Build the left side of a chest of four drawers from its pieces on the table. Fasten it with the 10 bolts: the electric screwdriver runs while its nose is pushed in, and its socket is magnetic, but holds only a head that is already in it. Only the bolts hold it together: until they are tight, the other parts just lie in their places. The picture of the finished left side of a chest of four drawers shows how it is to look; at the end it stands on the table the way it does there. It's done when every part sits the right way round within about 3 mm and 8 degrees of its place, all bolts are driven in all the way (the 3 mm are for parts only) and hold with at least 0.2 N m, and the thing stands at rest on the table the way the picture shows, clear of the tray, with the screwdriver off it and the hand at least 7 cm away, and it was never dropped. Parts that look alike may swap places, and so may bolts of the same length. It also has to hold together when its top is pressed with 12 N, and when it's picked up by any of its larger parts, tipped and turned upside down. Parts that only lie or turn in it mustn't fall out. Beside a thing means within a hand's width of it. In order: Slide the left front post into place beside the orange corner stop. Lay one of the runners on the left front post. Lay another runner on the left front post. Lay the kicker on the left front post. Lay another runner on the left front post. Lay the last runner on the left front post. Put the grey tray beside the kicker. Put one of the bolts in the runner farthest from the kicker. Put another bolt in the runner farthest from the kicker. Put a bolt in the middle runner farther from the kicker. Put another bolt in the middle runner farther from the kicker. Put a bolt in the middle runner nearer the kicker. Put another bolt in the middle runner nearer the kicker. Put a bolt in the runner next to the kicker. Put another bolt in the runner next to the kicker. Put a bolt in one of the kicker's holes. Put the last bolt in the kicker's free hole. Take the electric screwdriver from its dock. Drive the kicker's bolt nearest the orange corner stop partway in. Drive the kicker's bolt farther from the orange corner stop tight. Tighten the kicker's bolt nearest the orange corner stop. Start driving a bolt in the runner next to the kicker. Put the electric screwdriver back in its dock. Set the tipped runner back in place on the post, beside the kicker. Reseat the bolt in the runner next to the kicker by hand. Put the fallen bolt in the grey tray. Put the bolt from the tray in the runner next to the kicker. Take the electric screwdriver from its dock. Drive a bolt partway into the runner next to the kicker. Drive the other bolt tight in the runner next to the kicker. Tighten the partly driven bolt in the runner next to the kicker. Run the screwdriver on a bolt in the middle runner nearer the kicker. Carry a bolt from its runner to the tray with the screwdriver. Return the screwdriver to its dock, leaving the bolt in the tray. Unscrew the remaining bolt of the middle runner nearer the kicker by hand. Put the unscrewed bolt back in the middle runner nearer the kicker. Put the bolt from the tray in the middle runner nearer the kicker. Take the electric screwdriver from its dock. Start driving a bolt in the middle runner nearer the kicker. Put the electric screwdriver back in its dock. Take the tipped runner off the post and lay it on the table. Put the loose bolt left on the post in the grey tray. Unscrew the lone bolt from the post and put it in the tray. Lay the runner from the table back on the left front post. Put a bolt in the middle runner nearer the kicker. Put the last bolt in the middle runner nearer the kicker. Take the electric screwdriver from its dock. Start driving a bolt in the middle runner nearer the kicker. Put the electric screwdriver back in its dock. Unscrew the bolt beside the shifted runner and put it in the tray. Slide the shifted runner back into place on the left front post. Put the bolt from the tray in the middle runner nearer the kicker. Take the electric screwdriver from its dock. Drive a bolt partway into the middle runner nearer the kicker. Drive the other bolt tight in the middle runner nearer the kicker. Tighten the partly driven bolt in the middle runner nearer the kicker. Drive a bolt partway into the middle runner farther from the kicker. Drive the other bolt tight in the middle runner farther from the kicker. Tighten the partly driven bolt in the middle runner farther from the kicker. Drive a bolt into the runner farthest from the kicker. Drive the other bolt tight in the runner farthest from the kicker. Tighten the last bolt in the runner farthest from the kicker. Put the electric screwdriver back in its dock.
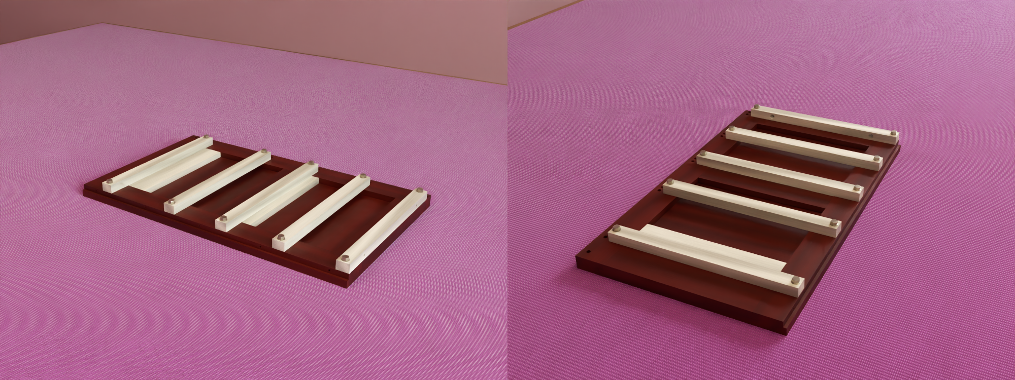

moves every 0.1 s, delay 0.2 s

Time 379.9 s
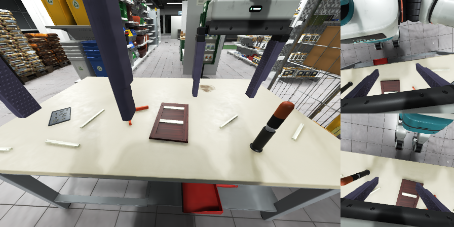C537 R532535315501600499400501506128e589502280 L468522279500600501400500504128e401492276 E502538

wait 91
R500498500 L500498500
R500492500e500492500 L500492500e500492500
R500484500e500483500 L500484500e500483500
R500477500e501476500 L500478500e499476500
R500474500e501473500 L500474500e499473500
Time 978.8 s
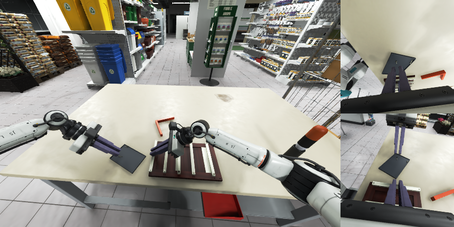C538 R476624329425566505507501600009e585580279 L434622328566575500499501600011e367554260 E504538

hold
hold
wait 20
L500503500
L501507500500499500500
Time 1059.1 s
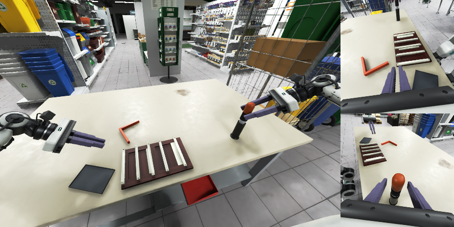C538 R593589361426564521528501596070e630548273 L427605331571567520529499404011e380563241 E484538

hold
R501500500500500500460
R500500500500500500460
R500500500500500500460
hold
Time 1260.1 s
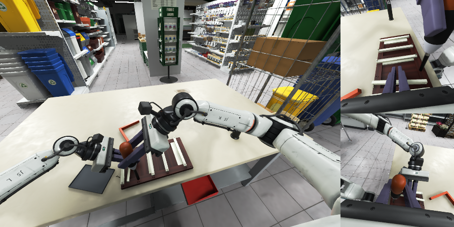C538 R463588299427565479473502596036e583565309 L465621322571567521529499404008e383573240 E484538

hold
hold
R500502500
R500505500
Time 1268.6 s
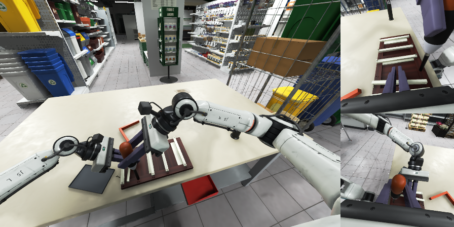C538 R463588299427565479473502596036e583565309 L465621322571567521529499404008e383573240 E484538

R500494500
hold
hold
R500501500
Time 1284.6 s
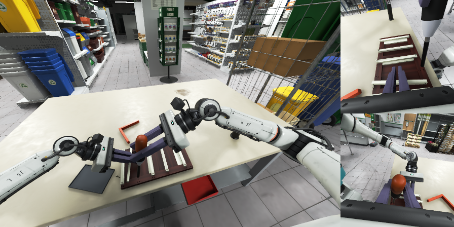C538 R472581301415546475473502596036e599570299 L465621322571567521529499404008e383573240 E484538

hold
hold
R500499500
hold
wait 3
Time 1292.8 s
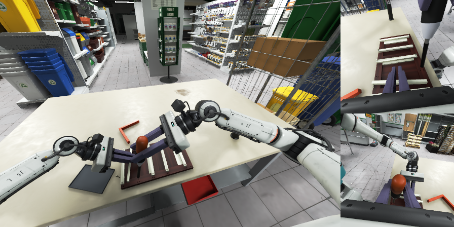C538 R472583301415546475472501596036e599571299 L465621322571567521529499404008e383573240 E484538

R500501501
R499500502
R498500501
R499500499
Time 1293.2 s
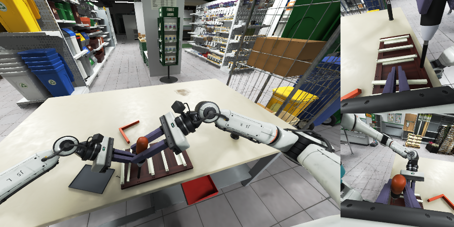C538 R472584301415546475472501596036e599572298 L465621322571567521529499404008e383573240 E484538

R498499498
R496499498500500499500
R495499499
R495499499501500498500
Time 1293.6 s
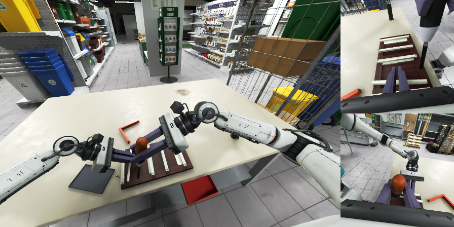C538 R472584301415546475472501596036e599572299 L465621322571567521529499404008e383573240 E484538

R495499499501501497500
R495499499501501496500
R496499498501500497500
R496499499501500497500e493493507
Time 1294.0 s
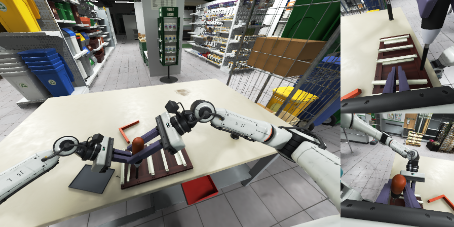C538 R469584301416549476473501596036e596571301 L465621322571567521529499404008e383573240 E484538

R496499499501500497500
R495500499501500496500
R495500498501500496500
R496499499501500496500
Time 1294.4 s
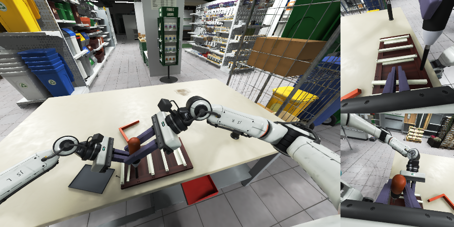C538 R467584300419554477473501596036e593568304 L465621322571567521529499404008e383573240 E484538

R496499499501500496500
R495499499502500497500
R496500498501500497500
R496500498501500496500
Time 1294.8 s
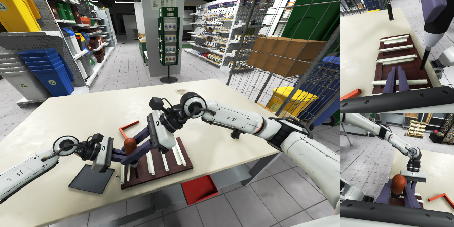C538 R465584300422559477473501596036e588566307 L465621322571567521529499404008e383573240 E484538

R496500498501500496500
R497501499
R499502500500500499500
R501503500
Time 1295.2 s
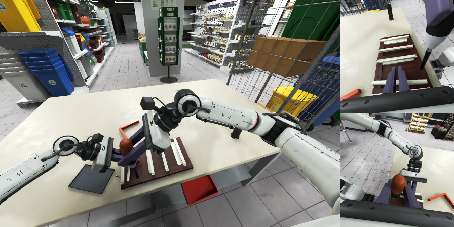C538 R463584299426564478473501596036e584564309 L465621322571567521529499404008e383573240 E484538

R501503500
hold
R500501500
hold
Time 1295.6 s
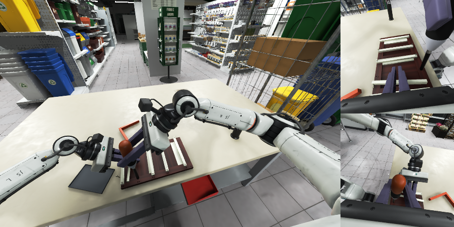C538 R463586299427564478473501596036e584564309 L465621322571567521529499404008e383573240 E484538

R500500500
hold
hold
hold
hold
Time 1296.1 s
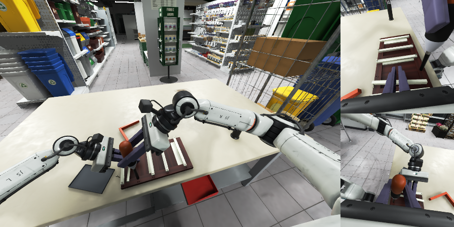C538 R463586299427564478473501596036e584564309 L465621322571567521529499404008e383573240 E484538

R500500500
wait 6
R501500500
hold
hold
R500499500
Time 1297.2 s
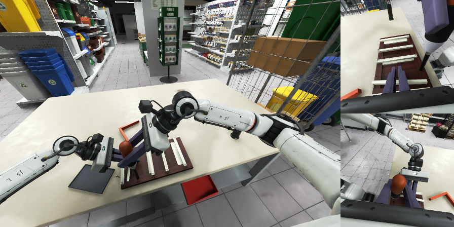C538 R463587299427564478473501596036e584565309 L465621322571567521529499404008e383573240 E484538

hold
hold
hold
hold
hold
R500500500
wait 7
R501500500
hold
hold
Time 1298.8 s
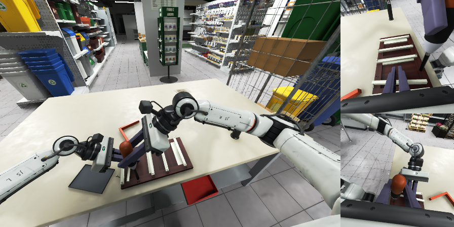C538 R463587299427564478473501596036e584565309 L465621322571567521529499404008e383573240 E484538

hold
hold
R500500500
hold
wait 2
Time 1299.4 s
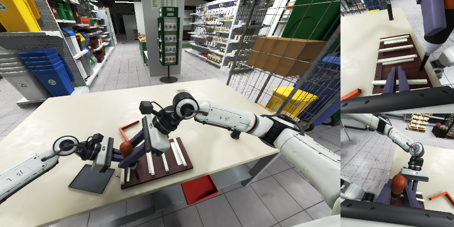C538 R463588299427564478473501596036e584565309 L465621322571567521529499404008e383573240 E484538

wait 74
R500497500
R500494500
R500494499
R500495499
hold
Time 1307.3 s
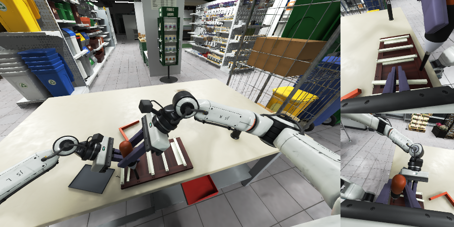C538 R463586299427564478473501596036e584564309 L465621322571567521529499404008e383573240 E484538

hold
R500502500
R500504501
R501504501
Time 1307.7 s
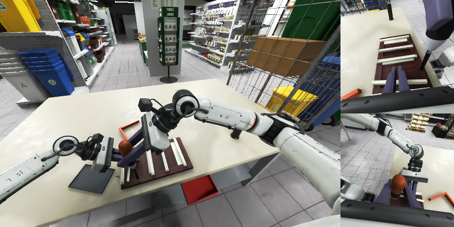C538 R463586299427564478473501596036e584564309 L465621322571567521529499404008e383573240 E484538

R501503500
R500502499
R500501500
hold
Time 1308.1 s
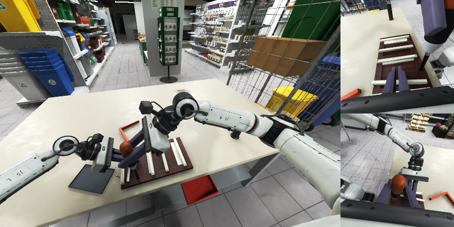C538 R463588299426564478473501596036e584565309 L465621322571567521529499404008e383573240 E484538

hold
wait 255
R500497500
R500493500
R500487500
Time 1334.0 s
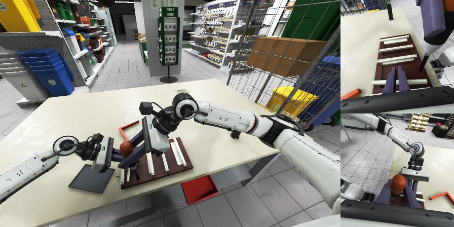C538 R463588299427564478473501596036e584565309 L465621322571567521529499404008e383573240 E484538

R501481500
R501477500 L500495500
R502477501 L500487500
R510479504501501498500 L496476499
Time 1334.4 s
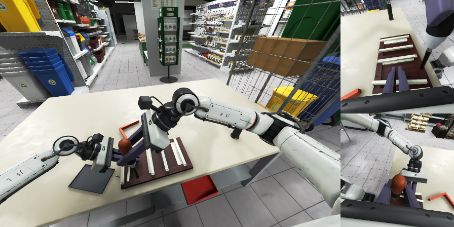C538 R463583299427564478473502596036e583563310 L465621322571567521529499404008e383573240 E484538

R523482511501502495500 L490466497
R535486517501504492500 L486461496
R544491521501505490500 L485462495
R549495523501505488500 L487469496
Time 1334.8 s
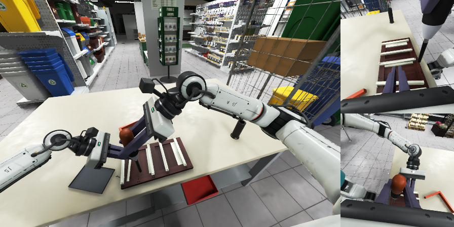C538 R468574301429567480475501597036e585557311 L463611321571567521529499404008e381569239 E484538

R551496524501505488500 L491479497
R551496524501505488500 L495488498
R550496524501506488500e523483489
R550496524502506489500
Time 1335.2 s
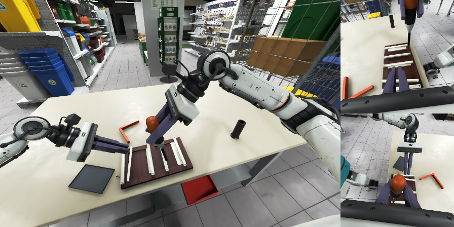C538 R488571311439578486483504598036e596550308 L457598320571567521529499404008e377563237 E484538

R551496524502506489500
R551496524502506489500
R550494524502506489500
R550493524502506491500
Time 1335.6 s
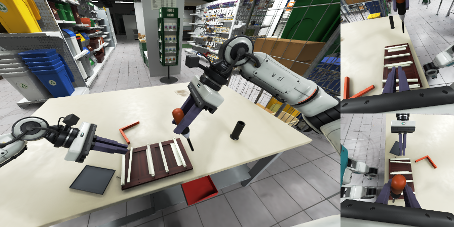C538 R508569322452587493493504600036e603542303 L455596320571567520528499404008e374560238 E484538

R549493524502507496500
R548492524502507502500
R546490523503506506500
R544488523503506509500
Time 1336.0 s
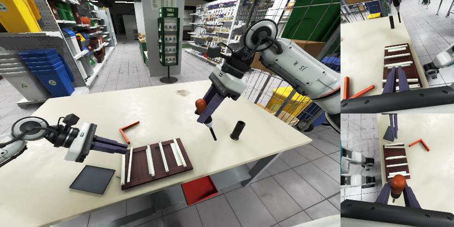C538 R530566332461592500502501600036e611539297 L455596320571567520528499404008e374560238 E484538

R544488523502506510500
R544488523502506510500
R544488523502506510500
R544487523502506510500
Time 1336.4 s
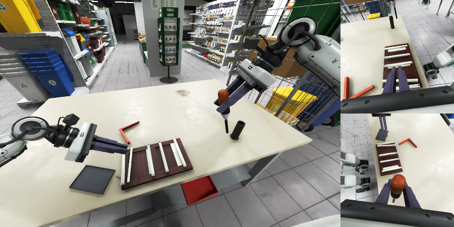C538 R549561342450586507512499599036e622539284 L455596320571567520528499404008e374560238 E484538

R544487523501506510500
R544487523501506510500
R545488523501506511500
R541491521501505510500
